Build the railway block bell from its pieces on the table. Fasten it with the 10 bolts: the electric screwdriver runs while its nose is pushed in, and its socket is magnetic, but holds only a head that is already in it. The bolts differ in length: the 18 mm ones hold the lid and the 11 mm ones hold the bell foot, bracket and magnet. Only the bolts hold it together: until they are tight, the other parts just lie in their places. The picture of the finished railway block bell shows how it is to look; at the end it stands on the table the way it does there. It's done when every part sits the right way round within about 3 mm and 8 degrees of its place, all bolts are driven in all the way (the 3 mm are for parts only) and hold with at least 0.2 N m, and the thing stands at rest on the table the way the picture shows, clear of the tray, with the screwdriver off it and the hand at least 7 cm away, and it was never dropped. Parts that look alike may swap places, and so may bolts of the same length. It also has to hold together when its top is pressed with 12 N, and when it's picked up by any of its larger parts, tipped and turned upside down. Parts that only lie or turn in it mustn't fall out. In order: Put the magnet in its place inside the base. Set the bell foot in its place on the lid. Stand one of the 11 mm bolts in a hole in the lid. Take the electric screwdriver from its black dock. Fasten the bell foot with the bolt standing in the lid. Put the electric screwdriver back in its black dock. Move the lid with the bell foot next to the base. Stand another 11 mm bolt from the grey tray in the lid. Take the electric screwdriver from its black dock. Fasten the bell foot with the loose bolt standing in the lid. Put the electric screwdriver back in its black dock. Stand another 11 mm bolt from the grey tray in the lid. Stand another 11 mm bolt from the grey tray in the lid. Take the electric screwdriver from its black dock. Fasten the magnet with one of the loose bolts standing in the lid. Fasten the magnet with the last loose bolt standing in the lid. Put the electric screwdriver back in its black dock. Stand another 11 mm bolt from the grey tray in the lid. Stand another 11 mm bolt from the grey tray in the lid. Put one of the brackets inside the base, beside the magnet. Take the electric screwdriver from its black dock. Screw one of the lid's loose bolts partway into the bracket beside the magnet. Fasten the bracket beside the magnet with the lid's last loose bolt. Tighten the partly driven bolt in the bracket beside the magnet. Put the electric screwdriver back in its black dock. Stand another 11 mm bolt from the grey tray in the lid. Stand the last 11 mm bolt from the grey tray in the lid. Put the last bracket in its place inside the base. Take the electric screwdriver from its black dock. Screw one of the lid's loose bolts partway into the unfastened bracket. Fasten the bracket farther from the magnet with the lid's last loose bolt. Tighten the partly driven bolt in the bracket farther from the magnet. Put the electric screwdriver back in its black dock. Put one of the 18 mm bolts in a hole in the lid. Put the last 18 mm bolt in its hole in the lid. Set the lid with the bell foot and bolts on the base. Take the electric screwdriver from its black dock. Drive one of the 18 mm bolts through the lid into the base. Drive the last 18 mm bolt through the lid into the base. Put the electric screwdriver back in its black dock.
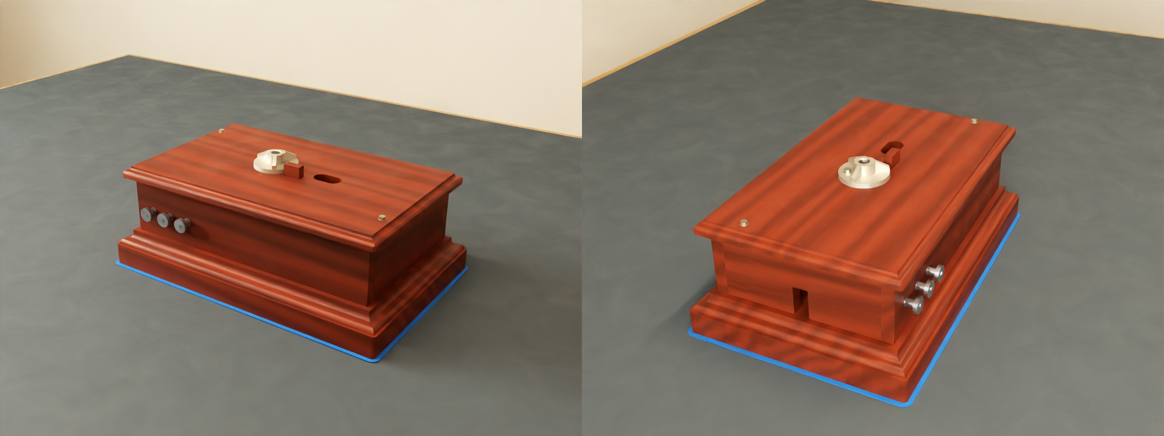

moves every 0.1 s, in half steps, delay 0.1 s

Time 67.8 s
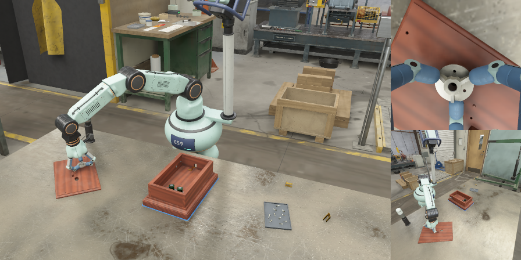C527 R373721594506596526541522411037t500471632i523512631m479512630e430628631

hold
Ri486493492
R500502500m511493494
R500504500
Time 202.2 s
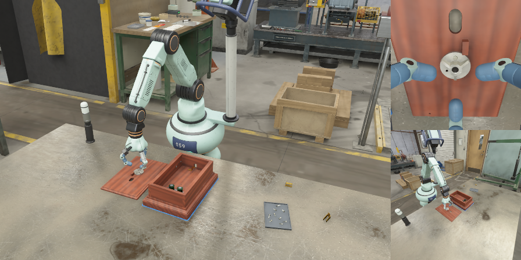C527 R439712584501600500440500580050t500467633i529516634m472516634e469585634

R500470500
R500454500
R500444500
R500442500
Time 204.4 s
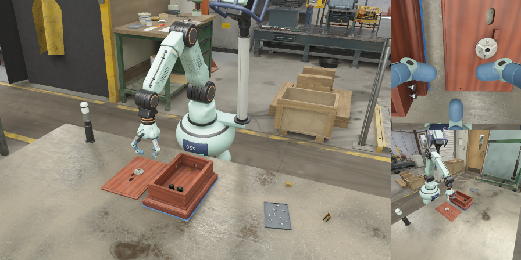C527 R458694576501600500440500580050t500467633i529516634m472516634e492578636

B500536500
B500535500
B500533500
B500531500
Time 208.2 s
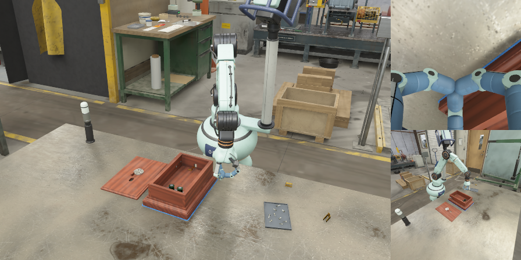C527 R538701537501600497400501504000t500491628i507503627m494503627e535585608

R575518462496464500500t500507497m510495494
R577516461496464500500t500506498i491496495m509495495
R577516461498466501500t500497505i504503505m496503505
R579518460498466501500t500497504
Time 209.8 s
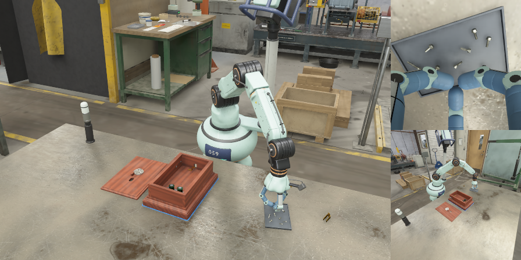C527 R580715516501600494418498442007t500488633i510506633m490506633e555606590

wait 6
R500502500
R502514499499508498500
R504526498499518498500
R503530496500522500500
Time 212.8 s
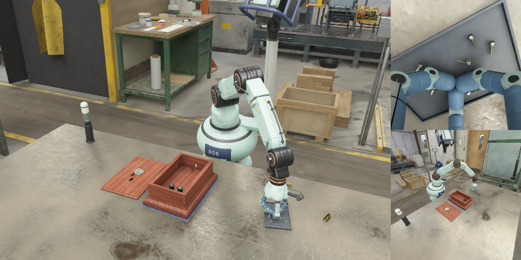C527 R580724516502600493410499457002t500491633i507504630m492505633e556611587

hold
Ri498499503
Rt500501499i502502502m501499499
Rt500504497i499500500m505497496
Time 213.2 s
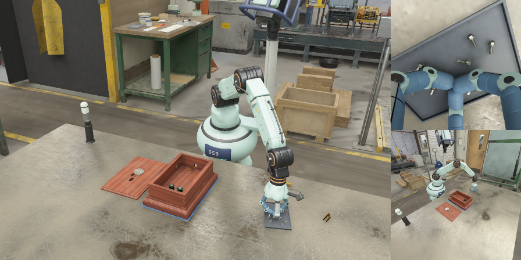C527 R580724516502600493410499457002t500488633i504502630m491505633e556612587

hold
Rm505497497
Rt500503499m504497498
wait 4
R500498500
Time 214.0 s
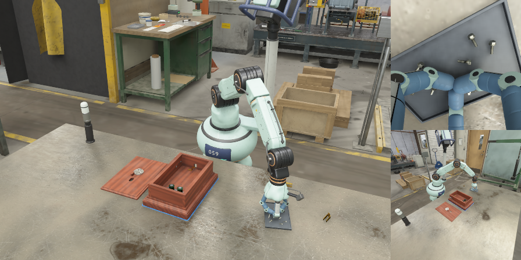C527 R580725516502600494410499457001t500489632i505502629m492505632e556612587

R500484500
R488464508501498502500t500503498
R471446522504496503500t500504498i496498498m505497497
R454436534506494504500m506497496
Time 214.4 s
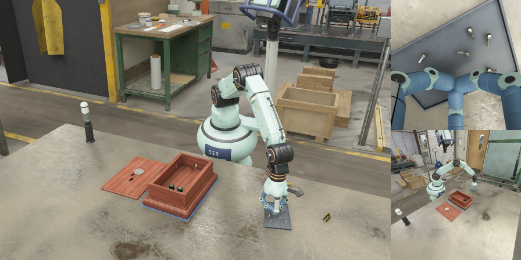C527 R577717518501600495411499455000t500490632i505503631m492504632e554606590

R447434542508492503500t500505497i495497497
R442434549510492502500i494497496m507496494
R438440554511492504500t500506496m508496494
R435442553509490504500i493496495m509496493
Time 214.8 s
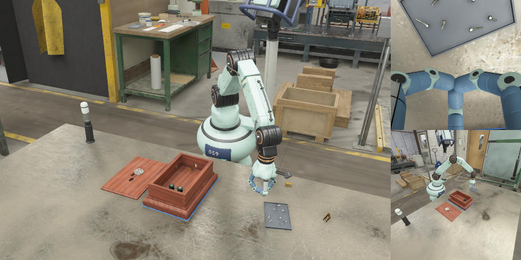C527 R565703529500600501414500450000t500491633i505503630m492504632e546593600

R430444553509490504500t500507495m510495493
R427448555511490504500i492495494m510495492
R421456557513490503500t500508494m511494491
R419464561513490503500i491495493m512494490
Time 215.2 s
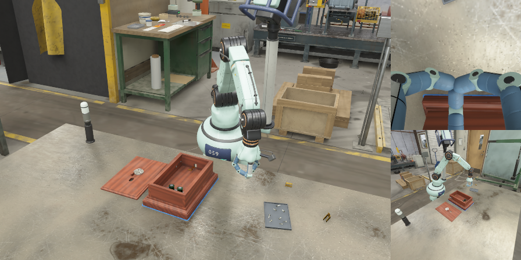C527 R549692541497600507418502443000t500491633i505502630m492504633e539584610

R418470564512490505500t500509493
R419480561512490505500i490494492m513493489
R417490562513490503500t500510492i489494491m513493488
R415494563513490503500m514492487
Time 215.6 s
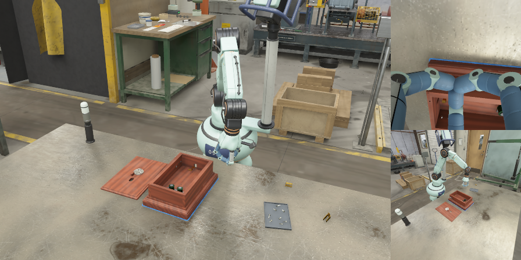C527 R531687555495599514422505437000t500491633i505502630m492504633e533578619

R415496563513490503500t500511492m515492487
R415500563513490503500t500511491i488493490m515492486
R413504564511490504500
R415508563511490504500
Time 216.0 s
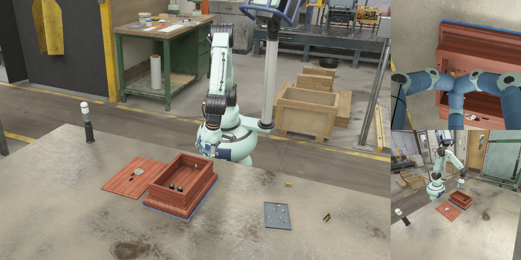C527 R512687569493597522427510432000t500491633i505502630m492505633e529575626

R420508563511490504500
R425510560511492504500
R428512557510492502500
R438514547509492500500
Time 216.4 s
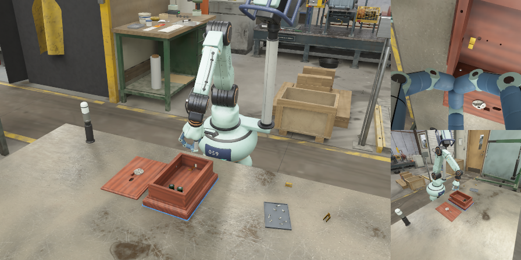C527 R496689583490596528431514429000t500491633i504502630m493504633e526574629

R447516538507494501500
R463516525505496502500
R479516515505496502500
R490512507m516491485
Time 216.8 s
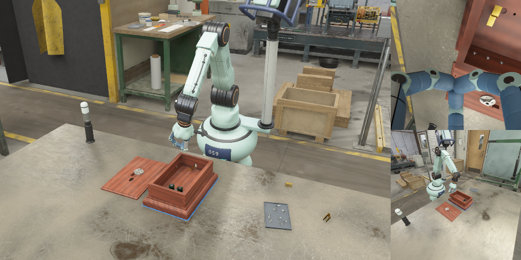C527 R487692589489594532434517427000t500491633i504502630m493504633e523575628

hold
hold
hold
Ri488493491
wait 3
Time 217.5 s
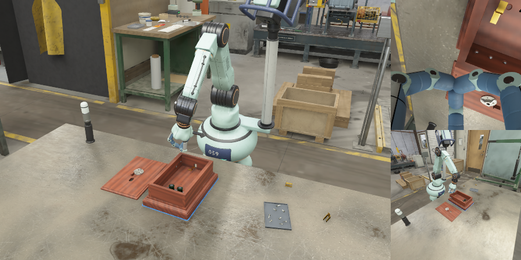C527 R487693590489594532434517427000t500491633i504502630m493504633e522575627

R503502501t500510492i489494491m514492488
R504512500t500509493i491495493m512493490
R505522497t500508494i492496494m510494491
R507526496t500507495i493496495m509495492
R508522498t500506495i494497496m509495493
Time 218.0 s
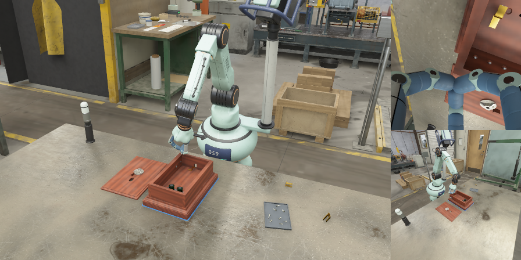C527 R488698589489594532434517427000t500491633i504502630m492504633e522577625

R504518500m508495493
R502514499
Rt500505496i495497497m507496494
R500502500t500504497i496498498m505497496
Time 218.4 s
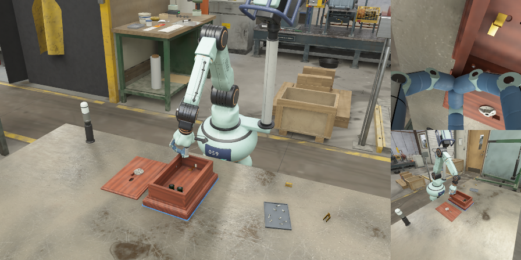C527 R489700589489594532434517427000t500491633i504502630m492504633e521578623

Rt500501499i499499499m502499499
Rt500499500i501501500m499501500
Rt500497500i502501500m498501500
hold
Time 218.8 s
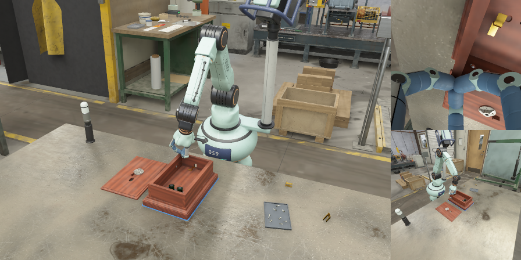C527 R488700589489594532434517427001t500490633i505503630m492505633e521578623

Rt500499500i503502501m498501500
Ri503502502
R499502498i503502502
hold
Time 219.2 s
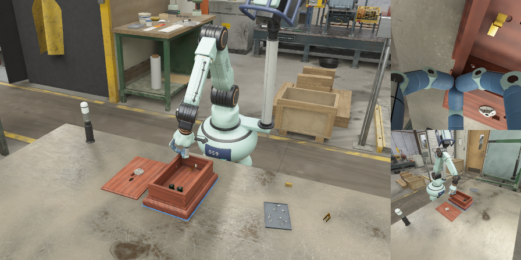C527 R488700589489594532434517427005t500489633i508504631m490506633e521578623

R501500497i502501501
Ri502501501
R501500497
hold
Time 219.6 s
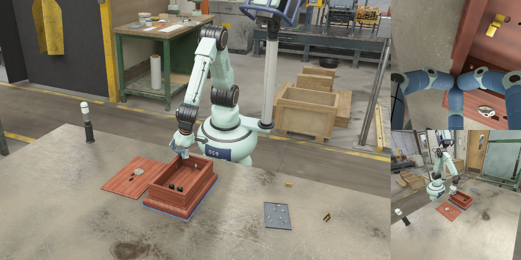C527 R489700588489594532434517427007t500489633i510505632m490506633e521578623

hold
R502500499
hold
hold
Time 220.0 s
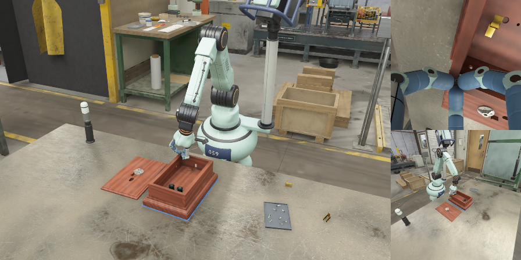C527 R489700588489594532434517426007t500489633i510506632m490506633e521578623

R499502498
hold
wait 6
R500502500
R500504500
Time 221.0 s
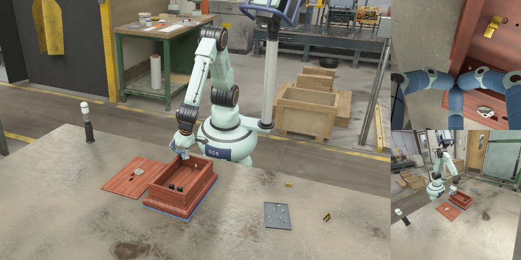C527 R489701588489594532434517427007t500489633i510506632m490506633e521578622

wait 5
Rt500505500i496498500m504497500
hold
Ri496498500m504498500
Rt500504500m505498500
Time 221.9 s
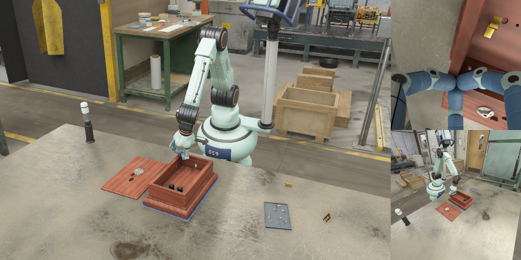C527 R489701588489594532434517427001t500492632i508504633m492504633e521578622

Rt500501499i497498498m503499498
Rt500503497i495497496m505498496
hold
hold
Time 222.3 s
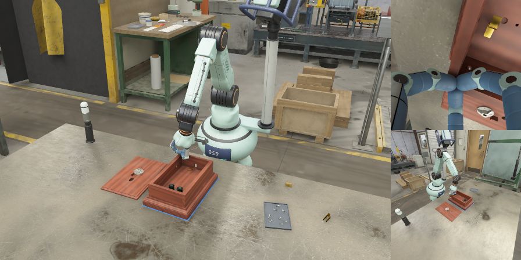C527 R489701588489594532434517427000t500492632i507504633m493504632e521578622

Rt500503498m504498497
hold
hold
R500500500
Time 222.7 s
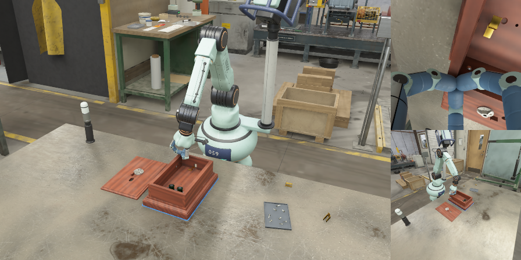C527 R489701588489594532434517426000t500493632i507504633m493504632e521578622

R500494500
R500484500
R501472502t500503498i495497496m505497497
R492466506t500504497i494497495m505496496
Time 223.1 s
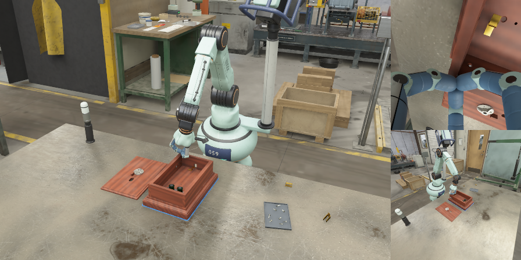C527 R489696588489594532434517426000t500493632i507504633m493504632e522577624

R465466520500494500500i493496494m506496495
R441474534500490500500
R425488547500488500500
R422508550500488500500
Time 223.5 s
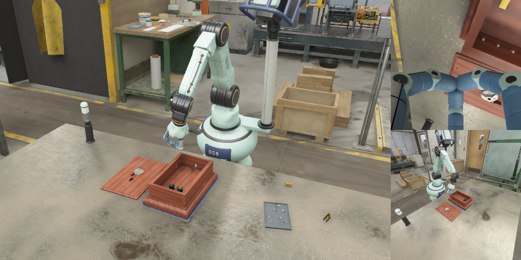C527 R478692595487594531439517422000t500493632i507504633m493504632e521575630

R424536545501488502500
R435558535501488502500
R455570522501488502500
R476572514501492502500m506496496
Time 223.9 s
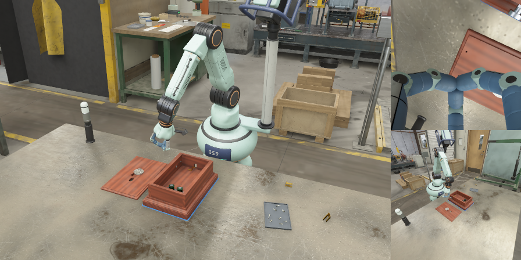C527 R463703603485594530446517418000t500493632i507504633m493504632e513579626

R490566507500494500500
R499554503498496501500
R501540502
R501526502
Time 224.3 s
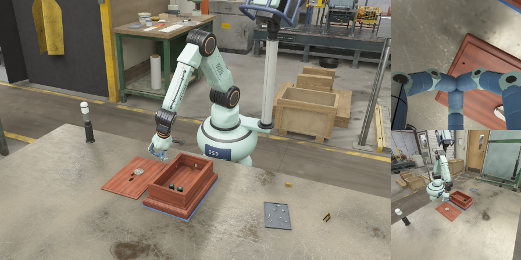C527 R462715604484594529449517416000t500493632i507504633m493504632e507584621

R503512501500498500500
hold
R500500500m505495496
hold
hold
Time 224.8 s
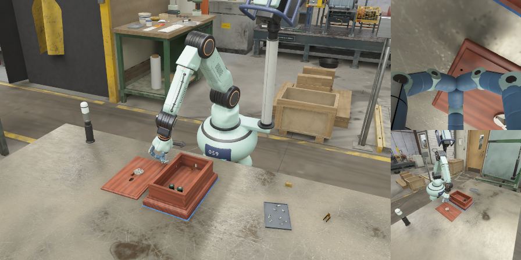C527 R462717604483594529449517416000t500493632i507504633m493503632e507585620

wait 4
Ri492496494
R500504500i493496494m507497495
R500510500
R500512500
R500510500
